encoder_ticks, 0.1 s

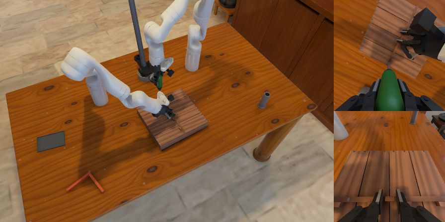R joints -10 46 -42 122 -48 12 120, 390 -10 849, -3 64 -77, 100 5 0, 28. L joints 31 24 -43 98 19 66 -109, 261 -21 992, 1 3 -100, 50 -87 -2, 37. Camera 1078 -391 1966, -51 27 -82, 45 89 1
1940,2572,1569,3431,1504,2190,3412,28,2397,2321,1563,3165,2260,2802,812,37

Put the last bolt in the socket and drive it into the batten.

1940,2572,1569,3431,1504,2190,3412,28,2393,2319,1564,3185,2265,2774,809,0
